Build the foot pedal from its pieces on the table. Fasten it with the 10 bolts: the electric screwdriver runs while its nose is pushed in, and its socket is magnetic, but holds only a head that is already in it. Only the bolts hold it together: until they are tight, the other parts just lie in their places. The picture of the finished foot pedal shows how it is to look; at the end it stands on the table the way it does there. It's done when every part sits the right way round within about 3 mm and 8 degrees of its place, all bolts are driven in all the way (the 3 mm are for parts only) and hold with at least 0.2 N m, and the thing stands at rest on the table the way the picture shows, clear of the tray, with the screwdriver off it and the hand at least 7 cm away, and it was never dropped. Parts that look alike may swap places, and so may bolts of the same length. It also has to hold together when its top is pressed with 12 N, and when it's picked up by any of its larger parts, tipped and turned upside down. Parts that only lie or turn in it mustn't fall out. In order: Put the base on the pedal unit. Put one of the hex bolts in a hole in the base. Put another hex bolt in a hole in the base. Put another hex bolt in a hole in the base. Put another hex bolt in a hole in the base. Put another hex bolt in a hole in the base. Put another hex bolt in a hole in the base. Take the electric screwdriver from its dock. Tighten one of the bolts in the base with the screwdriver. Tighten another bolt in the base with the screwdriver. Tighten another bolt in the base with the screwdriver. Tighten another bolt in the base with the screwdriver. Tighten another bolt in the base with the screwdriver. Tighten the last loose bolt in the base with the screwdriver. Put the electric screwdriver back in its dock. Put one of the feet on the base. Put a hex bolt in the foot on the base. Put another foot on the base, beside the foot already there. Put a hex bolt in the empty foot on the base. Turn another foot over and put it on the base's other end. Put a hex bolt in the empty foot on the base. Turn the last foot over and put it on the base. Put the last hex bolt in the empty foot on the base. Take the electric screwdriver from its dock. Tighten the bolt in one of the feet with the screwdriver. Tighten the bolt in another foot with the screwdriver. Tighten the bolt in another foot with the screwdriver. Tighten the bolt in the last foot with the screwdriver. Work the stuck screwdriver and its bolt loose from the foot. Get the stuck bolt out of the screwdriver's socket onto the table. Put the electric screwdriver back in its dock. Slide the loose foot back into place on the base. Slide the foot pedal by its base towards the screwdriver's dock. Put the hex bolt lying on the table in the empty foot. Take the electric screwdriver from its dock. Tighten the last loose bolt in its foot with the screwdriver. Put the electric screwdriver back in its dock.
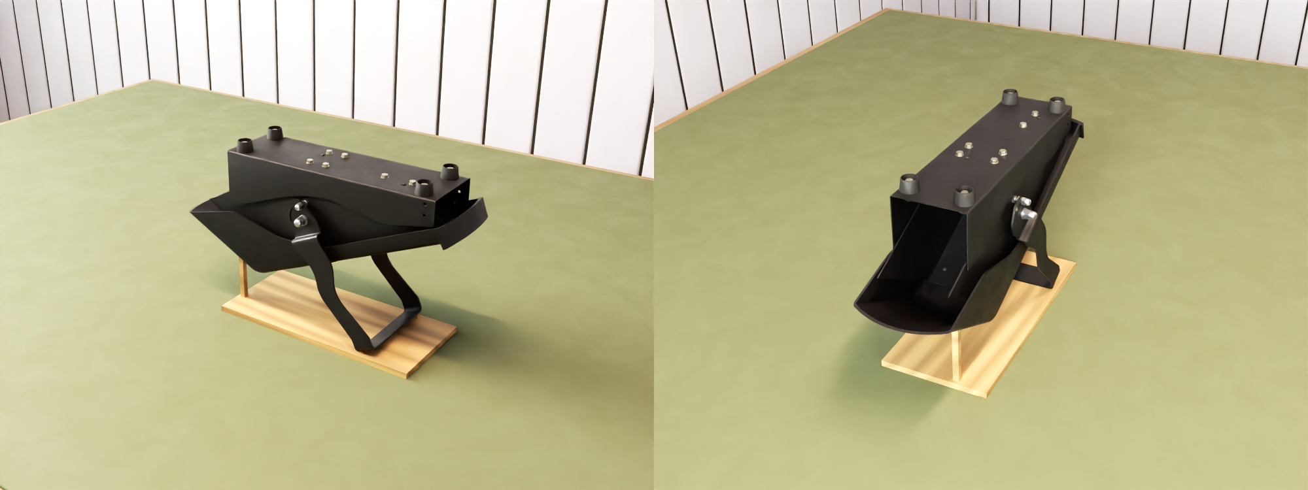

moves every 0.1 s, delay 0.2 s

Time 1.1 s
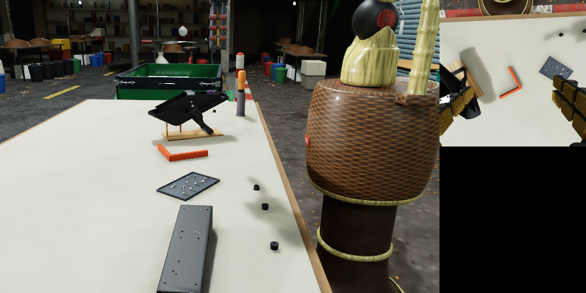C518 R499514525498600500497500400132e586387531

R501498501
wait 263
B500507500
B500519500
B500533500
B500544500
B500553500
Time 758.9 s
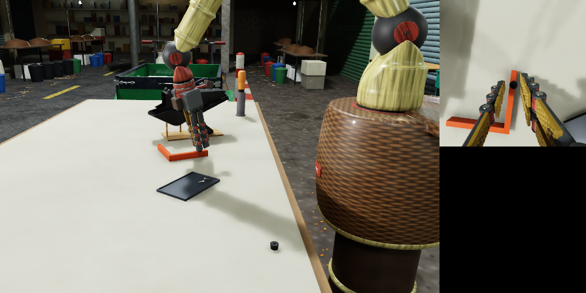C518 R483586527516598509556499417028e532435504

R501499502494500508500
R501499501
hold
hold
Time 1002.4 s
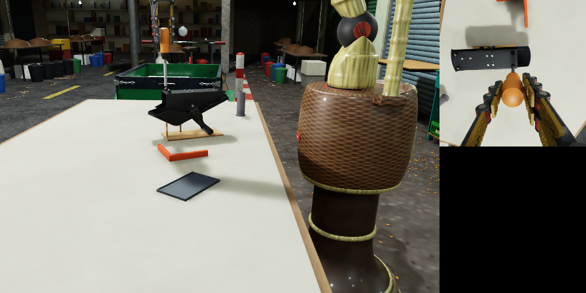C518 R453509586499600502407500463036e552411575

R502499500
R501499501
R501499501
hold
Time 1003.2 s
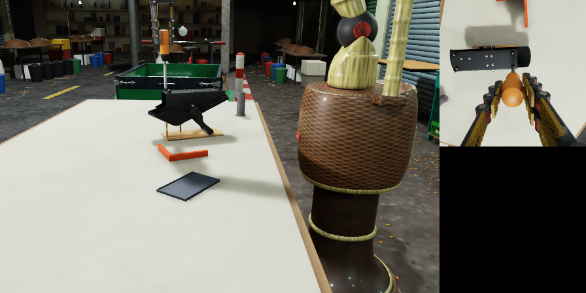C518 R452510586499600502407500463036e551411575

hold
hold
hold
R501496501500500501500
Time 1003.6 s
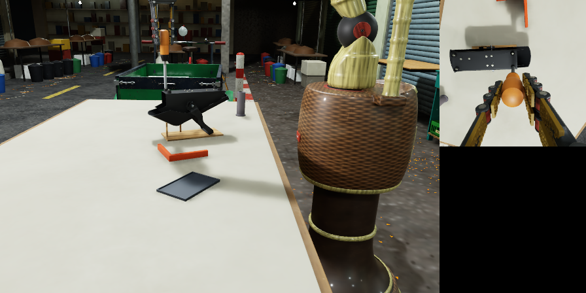C518 R452510586499600502407500463036e551411575

hold
hold
hold
hold
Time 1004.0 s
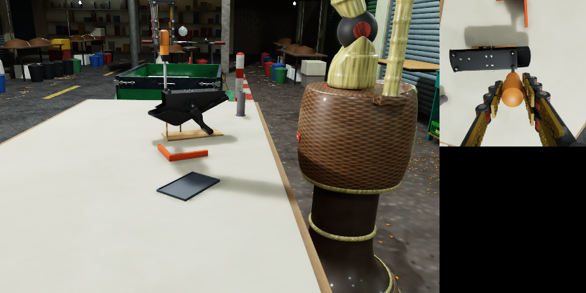C518 R452511586499600502407500463036e551411575

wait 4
R501497500
R501499500
R501500500
R501501500
R500502500
R500501500
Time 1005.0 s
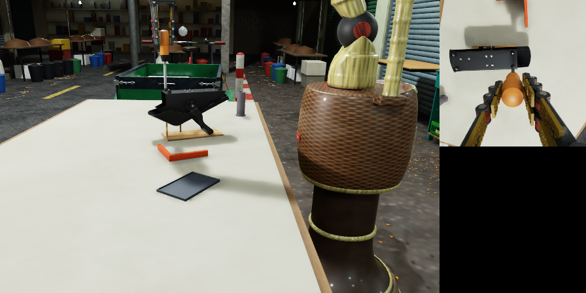C518 R452511586499600502407500463036e551411575

hold
R500500500
R501499500
hold
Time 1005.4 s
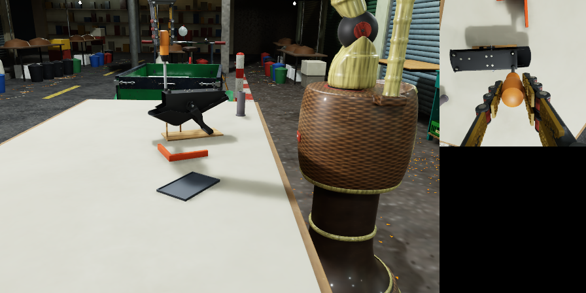C518 R452511586500600502407501463036e550412575

R502499500
hold
R502499501
hold
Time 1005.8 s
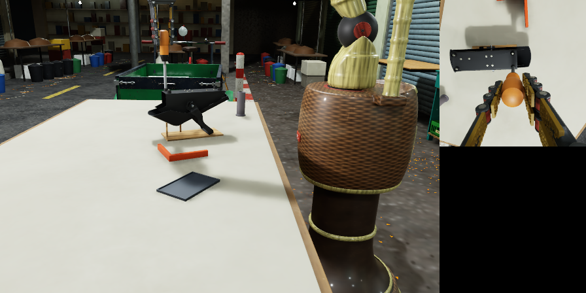C518 R452511585500600502407501463036e550412575

R502499502
R501498502
hold
R500498501
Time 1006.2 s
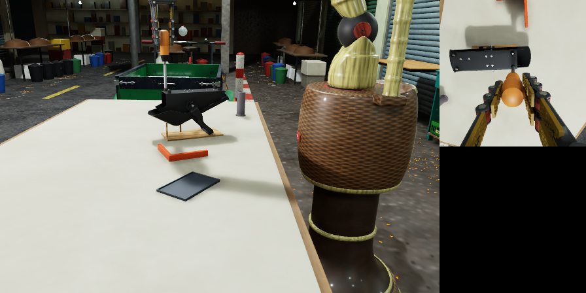C518 R453511586499600502407500463036e551411575

hold
R500499501
R500498500
hold
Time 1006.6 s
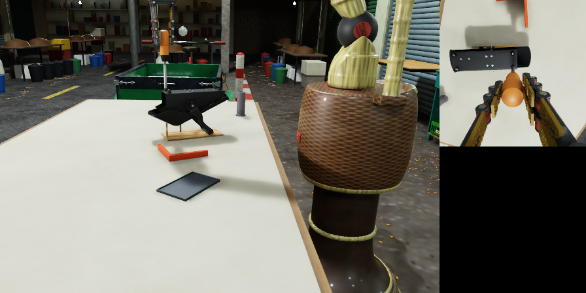C518 R452511586500600501407500463036e551411575

R500498499
hold
R500499500
hold
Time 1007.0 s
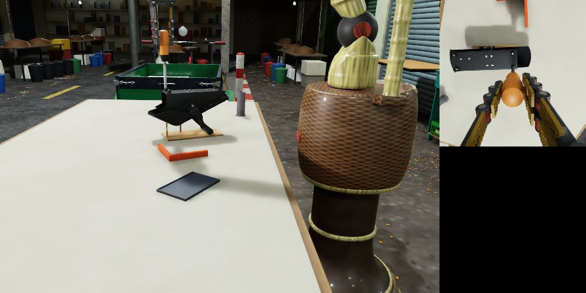C518 R452511586500600502407501463036e550412575

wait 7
R502500500
R503502501
hold
R503502501
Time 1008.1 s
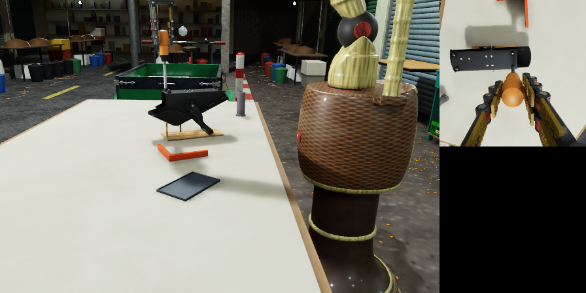C518 R452511585500600502407501463036e550412575

R502502501
R501503501
R501503501
hold
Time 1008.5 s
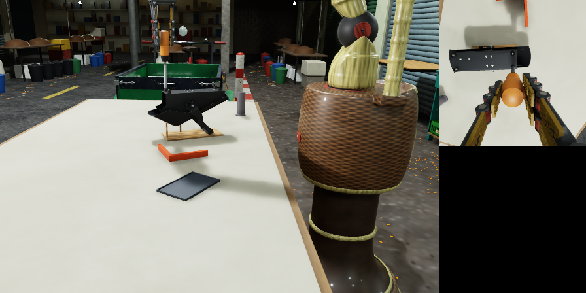C518 R453511586499600502407500463036e551411575

R502503500
hold
hold
R501503501
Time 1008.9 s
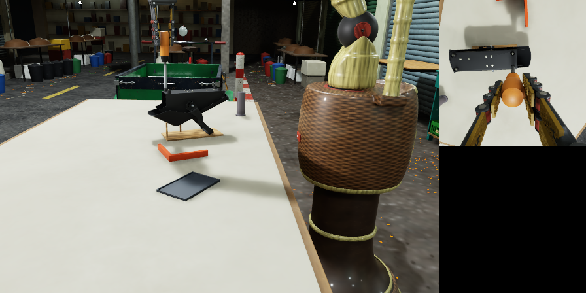C518 R452511586499600502407500463036e551412575

hold
hold
R502503501
hold
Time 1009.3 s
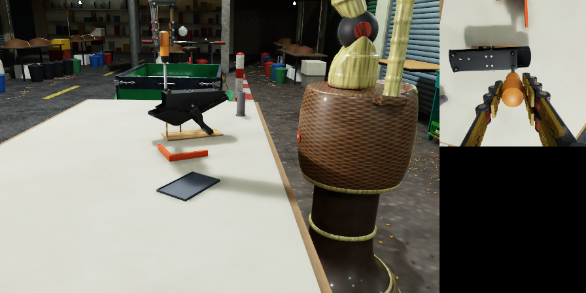C518 R452512586499600502407500463036e550412575

R502503500
hold
hold
R501503501
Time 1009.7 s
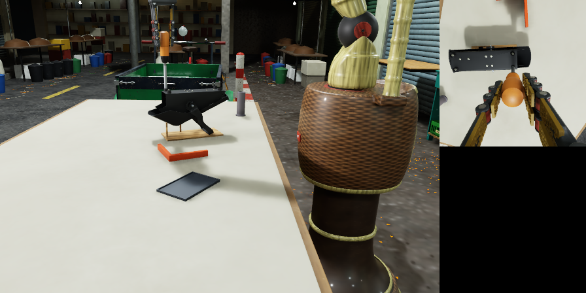C518 R453512586499600502407500463036e550412575

hold
hold
hold
hold
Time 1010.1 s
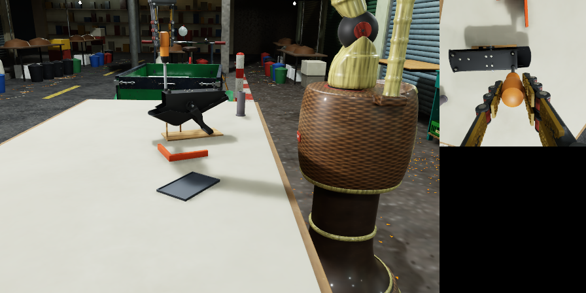C518 R452512586499600502407500463036e550412575

hold
R502503500
hold
hold
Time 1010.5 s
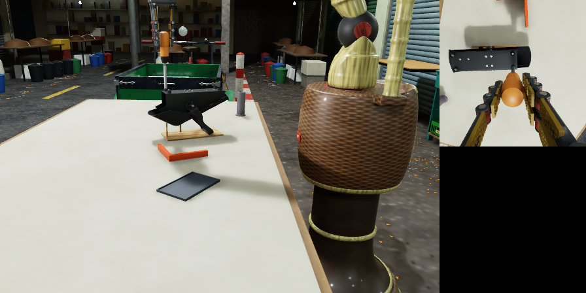C518 R452512586499600502407500463036e550412575

R502503501
hold
hold
hold
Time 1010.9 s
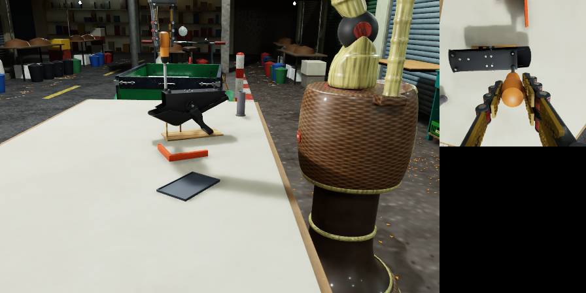C518 R453512586499600502407500463036e550412575

R501503500
hold
hold
R502503501
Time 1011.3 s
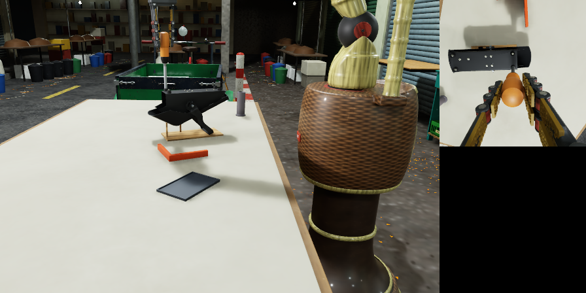C518 R453512586499600502407500463036e550412575

hold
R502503501
hold
hold
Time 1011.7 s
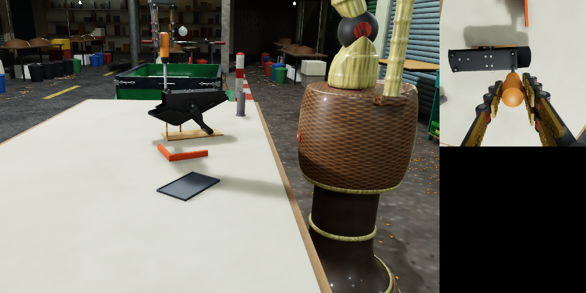C518 R452512586499600502407500463036e550412575

hold
hold
hold
hold
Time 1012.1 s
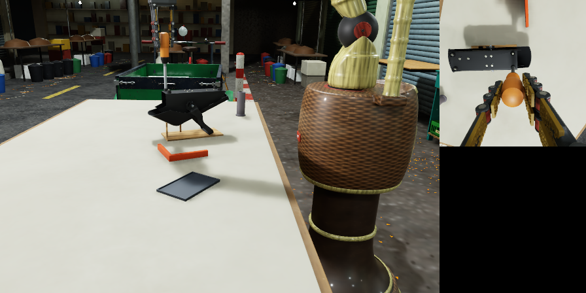C518 R452513586499600502407500462036e550412575

hold
hold
hold
hold
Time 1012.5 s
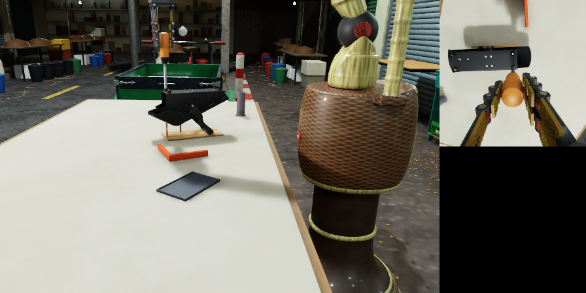C518 R452513586499600502407500463036e550412575

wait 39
R502501500
R502495500
R502491500
R502491501
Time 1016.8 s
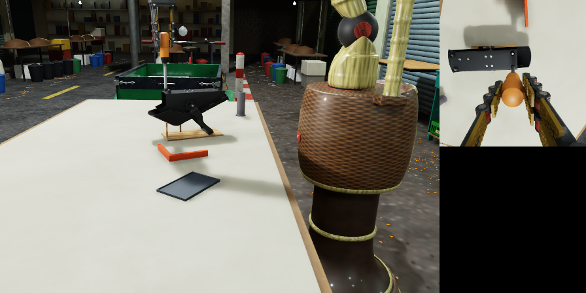C518 R452512586499600502407500463036e550412575

R503488499
R504487495
R507491488
R509494481
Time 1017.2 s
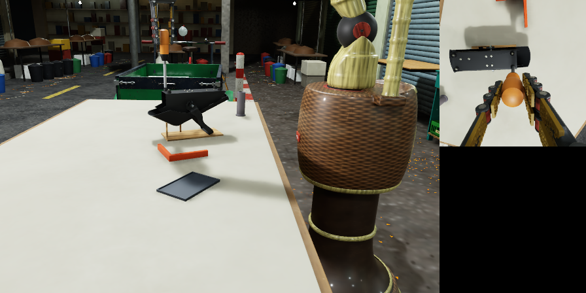C518 R453509585499600502407499463036e552411575

R510496478
R509497479
R507499486
R504499494
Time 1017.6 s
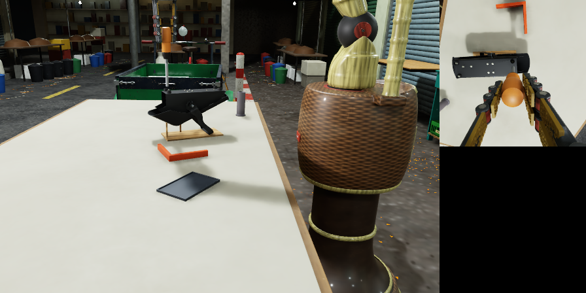C518 R456508578498600502407499463036e555409572

hold
hold
hold
hold
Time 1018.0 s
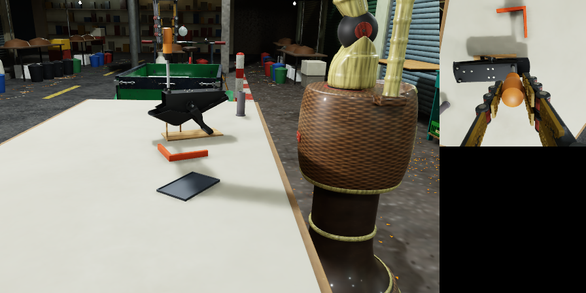C518 R457508575499600502407499463036e556408571

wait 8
R502498500
hold
R503499500
R502499501
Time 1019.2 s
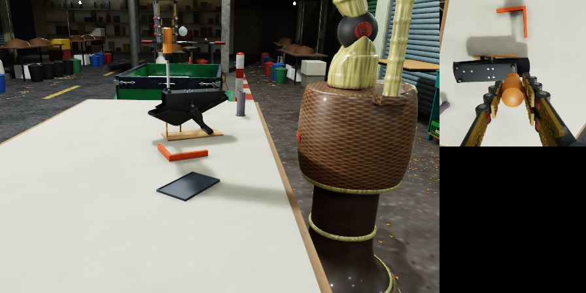C518 R457508575499600502407499463036e556408571

R502500501
R501500501
R501500501
R501500500
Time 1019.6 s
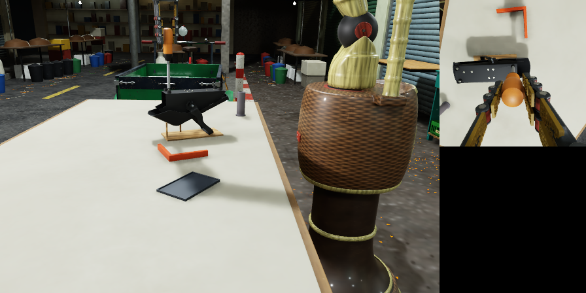C518 R457509575499600502407499463036e556408571

hold
hold
hold
hold
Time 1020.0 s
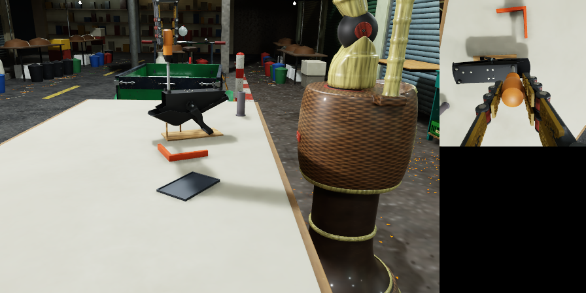C518 R457510574499600502407500463036e556408571

hold
hold
hold
hold
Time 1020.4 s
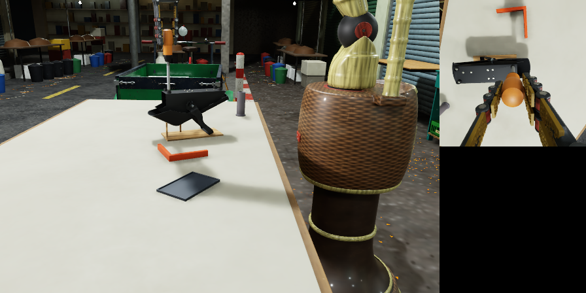C518 R457510574499600502407499463036e556408571

hold
hold
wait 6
R502499501
hold
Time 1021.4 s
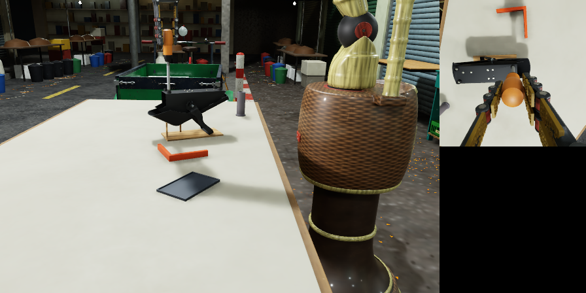C518 R457510574499600502407499463036e556408571

R501499500
hold
hold
R501499500500500500500
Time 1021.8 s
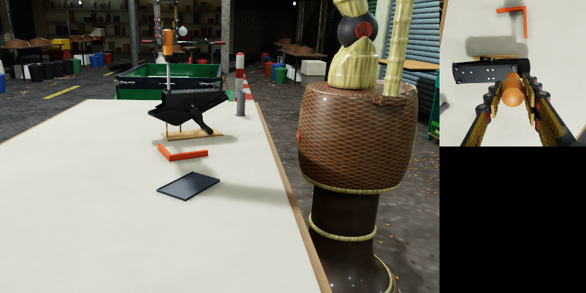C518 R457510574499600502407499463036e556408571

hold
R502498500
R503498501
hold
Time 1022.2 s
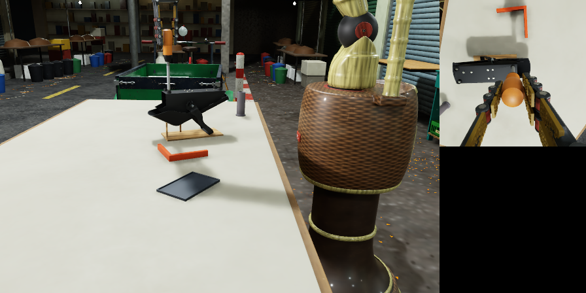C518 R457510574499600503407500463036e555408570

R502498502
R502498503
R501498503
hold
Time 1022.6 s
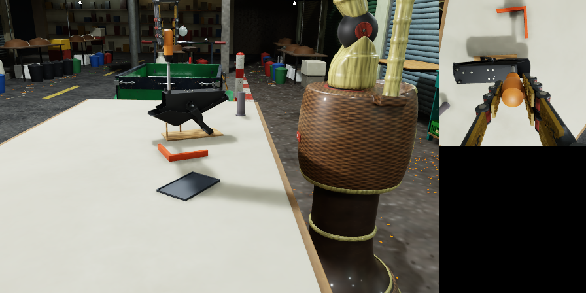C518 R457510574499600502407500463036e556408570

R500499502
hold
R500498501
R501498500
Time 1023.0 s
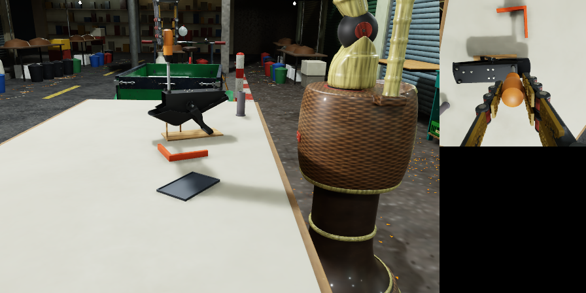C518 R457510575499600502407500463036e556408571

hold
R501498499
hold
R500499500
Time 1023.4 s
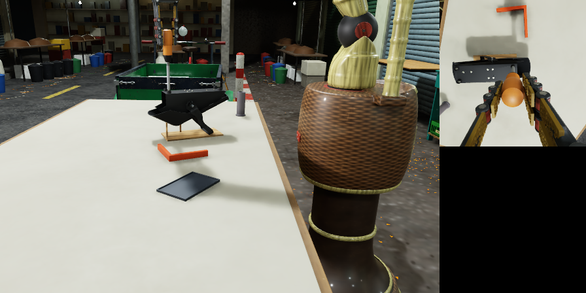C518 R457510574499600503407500463036e555408571

hold
hold
R501497501
hold
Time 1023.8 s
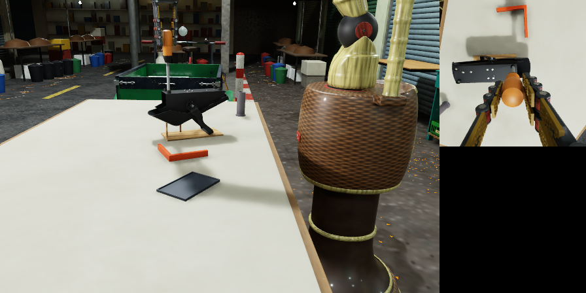C518 R457510574499600503407500463036e555409570

hold
Re496508500
hold
hold
hold
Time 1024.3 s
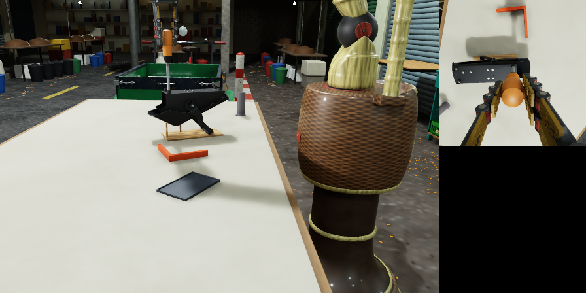C518 R456510574499600502407500463036e555409570

hold
hold
hold
hold
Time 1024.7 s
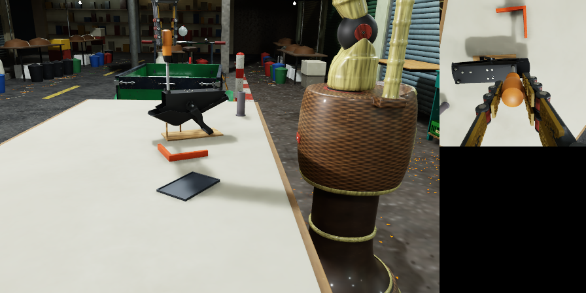C518 R456510574499600502407500463036e555410570

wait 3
R502500501
R502502501
R502504501
R502505501
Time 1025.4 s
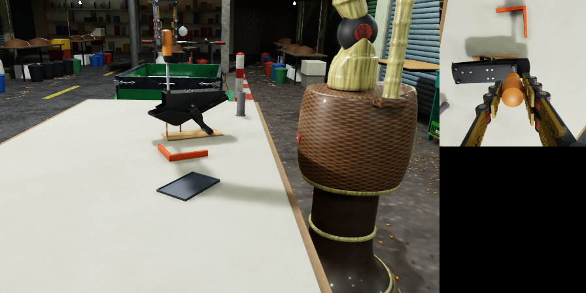C518 R456510574499600502407500463036e555410570

hold
hold
R501504501
hold
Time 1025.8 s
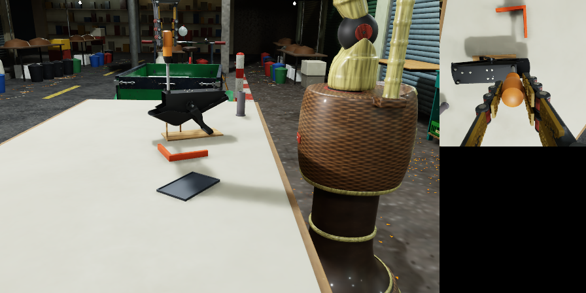C518 R457511574499600502407499463036e555410570

hold
hold
R502503500
hold
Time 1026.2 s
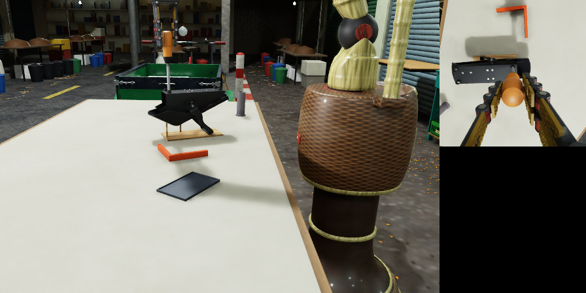C518 R456511574499600503407500463036e554410570

hold
hold
hold
hold
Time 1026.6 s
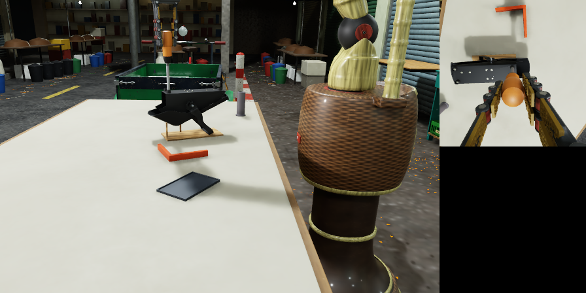C518 R456511574498600502407499463036e555410570

R503503501
hold
R502504501
hold
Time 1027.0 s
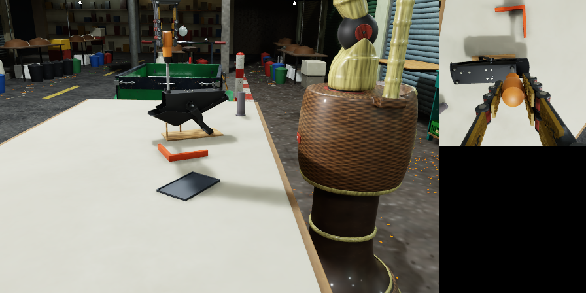C518 R457511574498600502407499463036e555410570

hold
hold
hold
hold
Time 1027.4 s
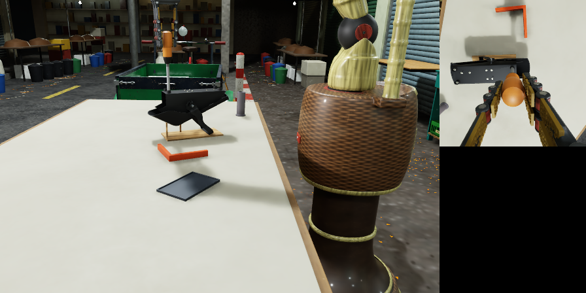C518 R456511574498600502407499463036e555410570

hold
R502504501
hold
hold
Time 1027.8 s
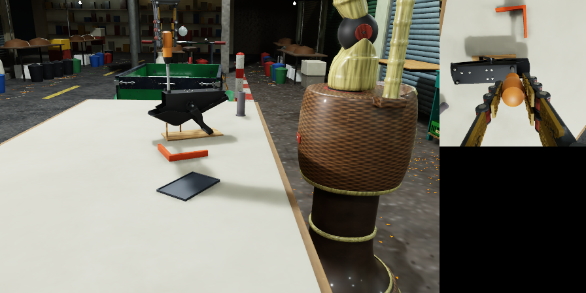C518 R456512574498600502407499463036e555410570

hold
R502504501
hold
hold
